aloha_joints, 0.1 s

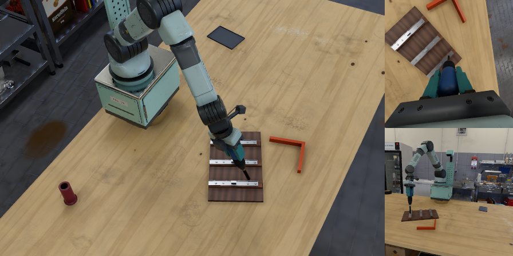R joints 20 36 -1 109 33 28 46, 489 -159 198, 26 16 -95, 96 -11 25, 36. Camera 917 -1001 1465, -37 53 -77, 86 51 -6
[0.345, 0.624, -0.023, 1.908, 0.573, 0.481, 0.802, 0.38]

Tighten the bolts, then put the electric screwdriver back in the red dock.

[0.291, 0.608, -0.115, 1.879, 0.378, 0.617, 0.751, 0.28]
